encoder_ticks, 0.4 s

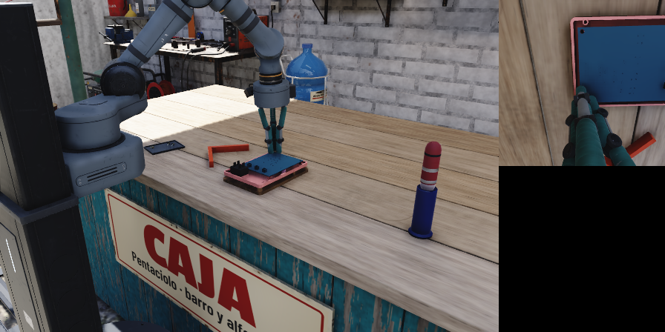R joints -25 57 36 101 -9 46 3, 547 -140 807, 8 -1 -100, -76 -65 -5, 12. Torso joints 656. Base. Camera -362 -892 1242, 67 63 -38, 68 -73 -2
1762,2701,2452,3197,1944,2572,2083,12,656,0,0,2048

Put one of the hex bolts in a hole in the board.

1700,2747,2472,3161,1875,2596,2621,7,656,0,0,2048
